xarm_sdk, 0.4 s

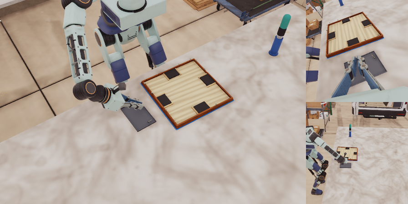R 483 -257 58, 11 71 -69, 99 -16 -1, 6. Base. Camera 1214 -657 1099, -53 34 -78, 56 83 -1
arm.set_servo_cartesian([483.4, -257.0, 58.4, -179.5, -46.0, 80.4])
arm.set_gripper_position(38)
base.move(0.0, 0.0, 0.0)

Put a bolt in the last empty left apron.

arm.set_servo_cartesian([457.1, -206.7, 72.1, -179.5, -27.0, 62.3])
arm.set_gripper_position(0)
